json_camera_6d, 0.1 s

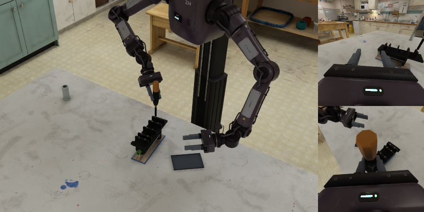R -15 -42 1849, 30 94 -16, -92 24 -32, 28. L 124 166 1699, -100 9 -1, -5 -56 82, 60. Base. Camera 1332, 1 -79 -61
{"right": {"position": [-0.015, -0.042, 1.849], "rotation": [0.267, -0.241, -0.933, -0.917, 0.235, -0.323], "gripper": 0.028}, "left": {"position": [0.124, 0.166, 1.699], "rotation": [-0.067, -0.821, -0.567, -0.054, -0.564, 0.824], "gripper": 0.060}, "base": [0.000, 0.000, 0.000]}

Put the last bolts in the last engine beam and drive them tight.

{"right": {"position": [-0.015, -0.041, 1.849], "rotation": [0.267, -0.242, -0.933, -0.917, 0.236, -0.323], "gripper": 0.000}, "left": {"position": [0.124, 0.166, 1.699], "rotation": [-0.067, -0.821, -0.567, -0.054, -0.564, 0.824], "gripper": 0.060}, "base": [0.000, 0.000, 0.000]}
